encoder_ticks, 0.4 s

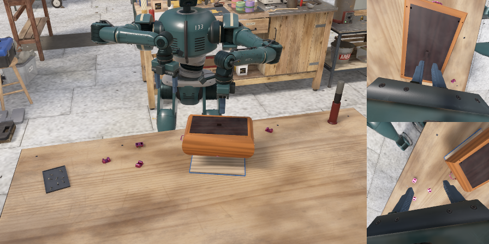R joints 108 27 -96 101 -74 89 -78, 428 -69 303, 1 0 -100, 48 88 0, 75. L joints 89 31 -79 79 88 -100 134, 541 168 267, 0 -1 -100, -100 6 0, 20. Torso joints 407. Base. Camera 1817 116 994, -85 -7 -53, -7 100 -3
3276,2351,959,3197,1205,3065,1160,75,3065,2403,1146,2943,3047,913,3571,20,407,0,0,2048

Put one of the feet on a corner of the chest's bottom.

3215,2441,869,3258,1115,2971,1295,62,3075,2403,1149,2942,3050,900,3570,20,404,0,0,2048
